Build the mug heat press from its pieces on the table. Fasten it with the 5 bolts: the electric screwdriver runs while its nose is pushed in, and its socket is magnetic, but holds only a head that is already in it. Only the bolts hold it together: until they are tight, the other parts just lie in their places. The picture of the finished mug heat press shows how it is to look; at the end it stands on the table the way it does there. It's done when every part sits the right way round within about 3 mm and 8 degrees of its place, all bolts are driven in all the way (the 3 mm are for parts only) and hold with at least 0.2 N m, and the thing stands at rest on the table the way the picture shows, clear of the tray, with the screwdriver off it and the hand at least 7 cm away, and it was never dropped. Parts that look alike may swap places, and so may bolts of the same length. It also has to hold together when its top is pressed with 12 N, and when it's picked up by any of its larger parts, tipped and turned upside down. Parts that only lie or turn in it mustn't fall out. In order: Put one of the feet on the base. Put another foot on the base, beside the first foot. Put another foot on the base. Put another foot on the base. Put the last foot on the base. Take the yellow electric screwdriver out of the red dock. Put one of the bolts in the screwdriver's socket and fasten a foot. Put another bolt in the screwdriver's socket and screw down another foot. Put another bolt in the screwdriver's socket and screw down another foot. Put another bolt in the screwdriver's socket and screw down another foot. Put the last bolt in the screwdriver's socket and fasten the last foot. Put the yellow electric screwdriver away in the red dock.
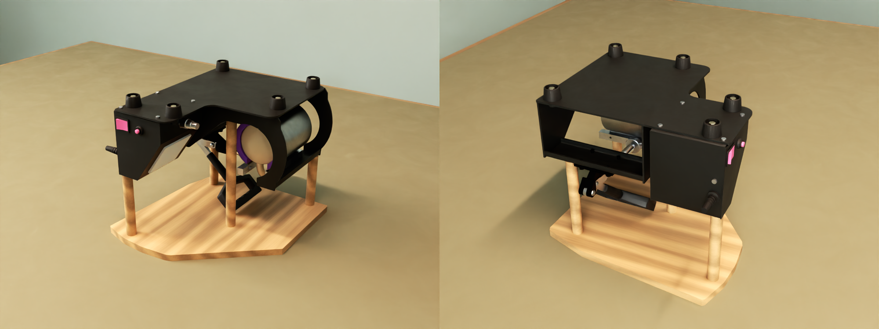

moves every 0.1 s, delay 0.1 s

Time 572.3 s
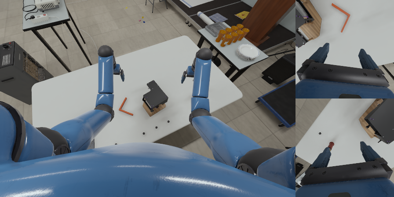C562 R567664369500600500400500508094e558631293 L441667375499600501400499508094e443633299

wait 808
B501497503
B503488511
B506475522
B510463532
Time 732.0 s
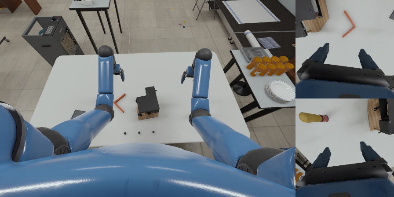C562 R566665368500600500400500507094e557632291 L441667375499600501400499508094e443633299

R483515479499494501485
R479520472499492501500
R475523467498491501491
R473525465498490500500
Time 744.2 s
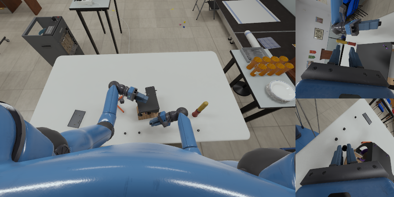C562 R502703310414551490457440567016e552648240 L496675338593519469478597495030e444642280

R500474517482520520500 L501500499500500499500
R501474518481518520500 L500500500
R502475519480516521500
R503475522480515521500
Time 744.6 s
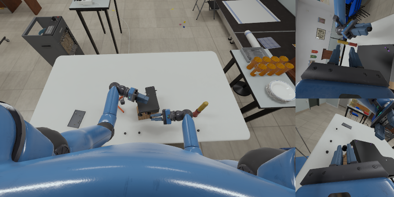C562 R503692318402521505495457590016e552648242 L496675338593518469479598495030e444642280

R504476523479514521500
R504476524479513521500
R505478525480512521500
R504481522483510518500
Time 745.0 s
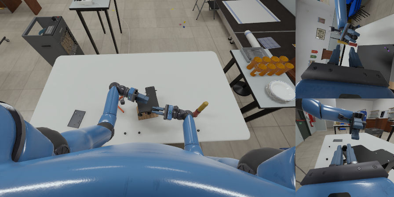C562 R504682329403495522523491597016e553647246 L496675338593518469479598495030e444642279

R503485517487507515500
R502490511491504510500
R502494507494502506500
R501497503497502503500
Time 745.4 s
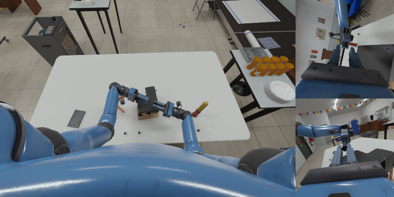C562 R506677335406483531530510595016e553647247 L496675338593518469479598495030e444642280

hold
hold
hold
hold
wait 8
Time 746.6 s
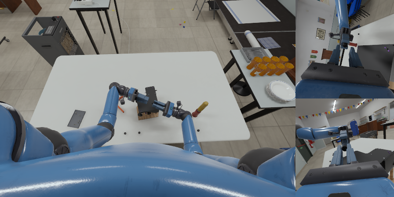C562 R505677335407483532531511595016e553647247 L496675338593518469479598495030e444642279

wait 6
L501500500
L503501499
L505501497500500500503
L509502495
L512502494500500500496
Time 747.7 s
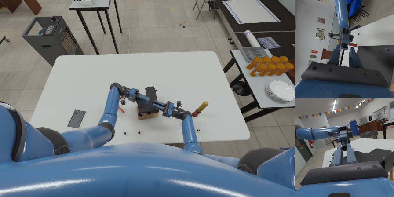C562 R506677335407483532531511595016e553647247 L499675337593518469479598495030e445643279

L511502494
L510502496
L508502497
L506501497
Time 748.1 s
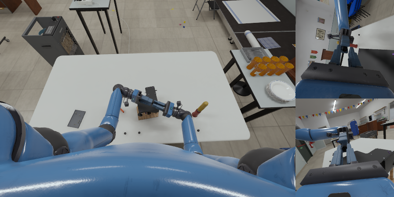C562 R505677335407483532531511595016e553647247 L503676335593518469479598495026e446643277

L504501498
L503500499
hold
hold
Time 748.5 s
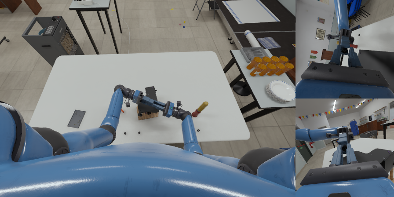C562 R505677335407483532531511595016e553647247 L505677334593518469479598495026e446643276

L500500500500500500474
hold
hold
hold
hold
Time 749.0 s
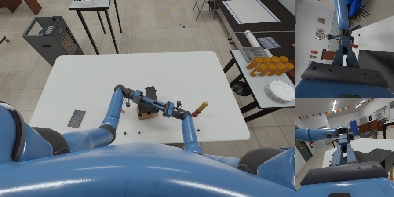C562 R505677335407483532531511595016e553647247 L505677334593518469479598495015e446643276

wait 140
R500499500500500500514
hold
hold
hold
R500500500
hold
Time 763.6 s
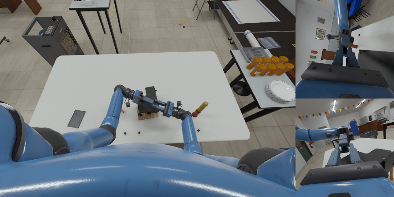C562 R505677335407483532531511594030e553647247 L505677334593518469479598495015e446643276

R501500499 L499499501
R504501498 L497499503500500501500
R509503496500499498500 L497501507501501505500
R515506494499499495500 L498503513503502510500
R522511493499500492504 L500505520506502516500
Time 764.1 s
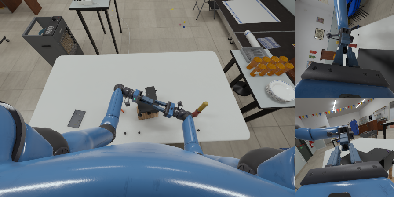C562 R508678334406485532530511595030e553647246 L504677337592523468474597496015e446642280

R530516491498500488500 L502507526508503523500
R535521489497499483503 L503508531509503528500
R537525489496499479500 L504509536510503531500
R539527488496499477505 L505510537511502532500
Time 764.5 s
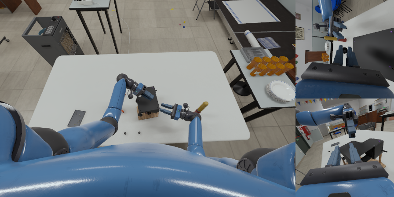C562 R522686330405506531532507595034e553648243 L504680349576558469442581508015e451638291

R541528487495499475500 L505509536512501531500
R542527487494500475503 L504507534512500530500
R542526487493500475500 L503505532513499530500
R543527486492499474500 L503505530513499528500
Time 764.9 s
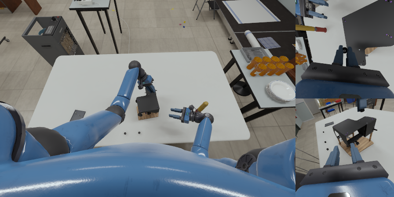C562 R540698324414541529533503594036e552648241 L506684365540589481412544519015e461630301

R545527485492499474500 L502506527512500525500
R545526485492499474503 L501506523511500520500
R545524485492499474500 L501506518509500515500
R546523484492499474500 L501506511506500510500
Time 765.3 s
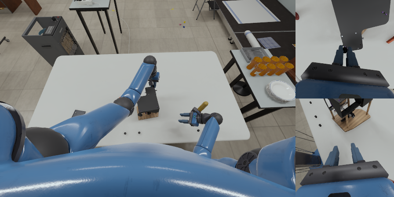C562 R560709318436574522533501594039e552648242 L507686376507600497403508523015e470623306

R547522483491499474500 L500505505503500505500
R548521483491499474500 L499504501
R549520483491499474500 L499502499501500500500
R544519484492499476500
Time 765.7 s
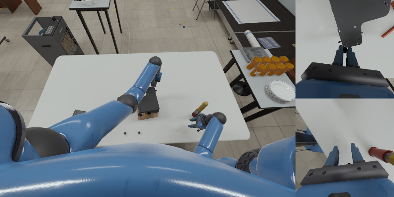C562 R581718311468594510532500595039e553648242 L507688378500600501403500524015e472622306

R537517487493498479500
R529516490495498483500
R521514493496499488500
R513511496497499493500
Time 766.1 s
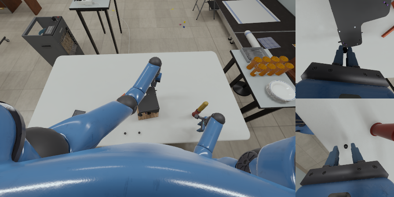C562 R596726306495600502530500595039e553648242 L507688378500600502403500524015e472622306

R506507499499499496500
R501504500
R499502500
hold
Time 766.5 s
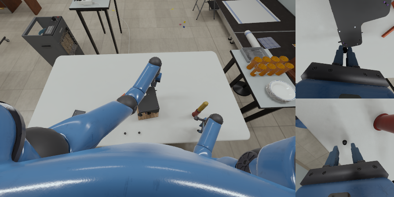C562 R598729305500600500529500596039e553648243 L507688378500600501403500524015e472622306

hold
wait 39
L500500500
L500502500
L500504499
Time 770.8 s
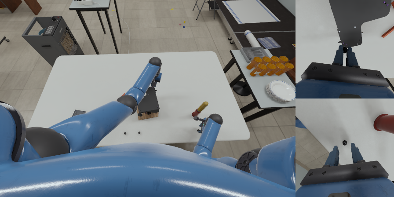C562 R598729305500600500529500596039e553648243 L507689378500600501403500524015e472622306

L499508497
R500500500500500500503 L499511496
R500502500 L499511497
R500505500500500500494 L500510498
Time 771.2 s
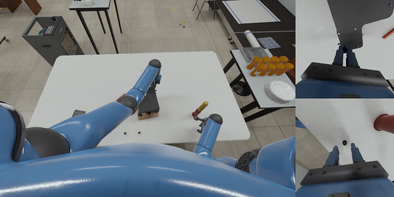C562 R598729305500600500529500596042e554648243 L506693377500600501403500524015e472623305

R500511500 L500509498
R500515500500500500487 L500506499
R499515500 L500504500
R499513499500500500493 L500503500
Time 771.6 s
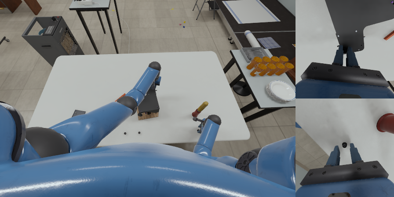C562 R598735305500600499529501596029e555647245 L506696376500600501403500524015e472623305

R500510500 L500502500
R500508500 L500502500
L500503500
R500502499
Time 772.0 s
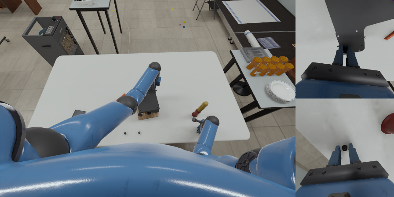C562 R598739305500600500529500596027e556647246 L506697377500600501403500524015e472623306

hold
R500500500
R500499501500500500473
hold
R500500500
hold
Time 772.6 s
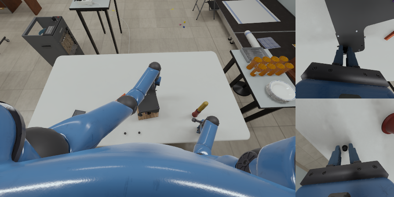C562 R598739305500600500529500596027e556647246 L506697377500600501403500524015e472623306

hold
hold
hold
hold
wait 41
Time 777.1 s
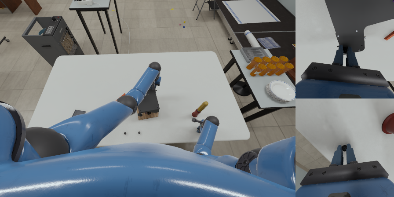C562 R598739305500600500529500596016e556647246 L506697377500600501403500524015e472623306

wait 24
L499501500500500500514
L499501500500500500513
hold
hold
hold
hold
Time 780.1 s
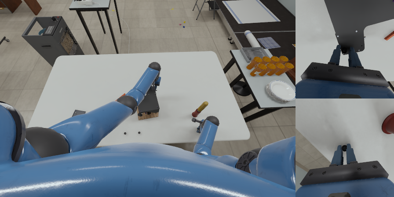C562 R598739305500600499529501596016e556647246 L506697377500600501403500524028e472623306

R500498500 L501498500
R500495500 L501495499
R497492501501501501500 L502492498499502499504
R494488503501501504500 L504489496499505498500
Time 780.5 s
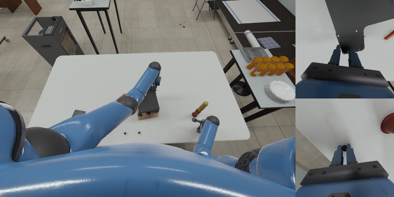C562 R598737305499600500530500595016e555647245 L507695376501600501403500525028e472623305

R488484507502501508500 L507486494499509496500
R481481511504502512500 L511485490498514493500
R472481514505503517500 L515487485497520490509
R464481517506503522500 L518490481496525488500
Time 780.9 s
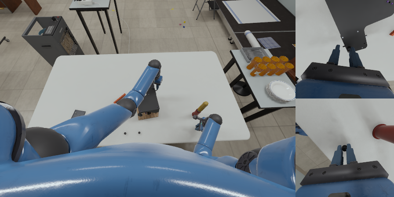C562 R589729309482598505533501594016e555647245 L512689372510599497411511544037e470626302

R460478519508503526500 L519493478496527486505
R460474519510503528500 L519495476497527484500
R460471518510503529500 L518498474498527484504
R460469517510502529500 L516501472499527483500
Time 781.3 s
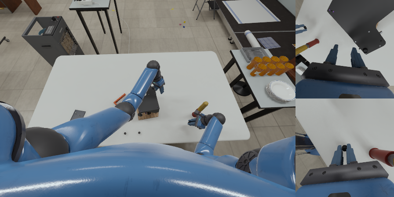C562 R572718317446582518536503593016e556647246 L520687362528595485441529575046e468629299

R461467517510502529500 L515502471500527481503
R463464517510501529500 L514504470501527480500
R466463516511500528500 L514505470501526480500
R471463516511500526500 L512505470502524480500
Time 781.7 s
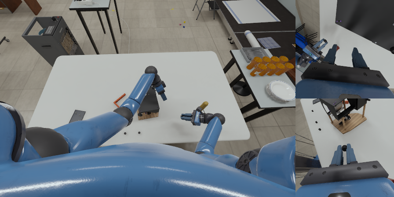C562 R555703324418549529536504593016e558647248 L527689349545584471486539591049e466633294

R476466515509500523500 L510505473502521482500
R480471512507499520500 L508505477502517484500
R486479509505499515500 L506504482502512488504
R491486506504500509500 L504503488501508492500
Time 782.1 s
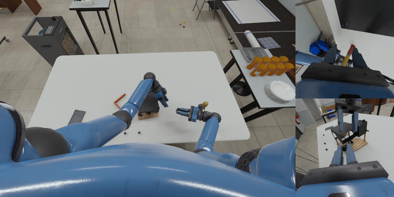C562 R546691330407520532533505594016e559647251 L530691338555574461519535592049e464635291

R495493502502500505500 L503501494501504495500
R498497500
R500499500 L500500499500500500497
R500500500
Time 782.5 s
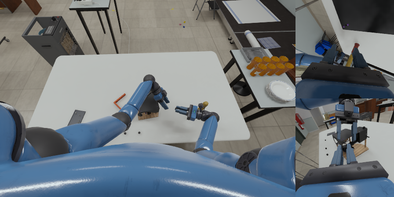C562 R545689330406515532533505594016e559647251 L531691337556572459524533591053e464636290

hold
hold
hold
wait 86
L500500497500501500500
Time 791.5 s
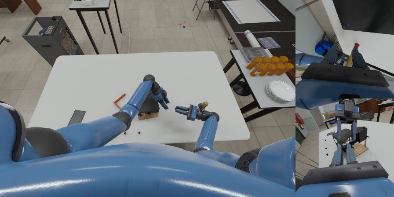C562 R545689330407516532533505594016e559647251 L531692337556572459524533591050e464636290

L499501492501503500503
L497503483504505501500
L495506474506508501496
R498499501501499498500 L491509467508509503500
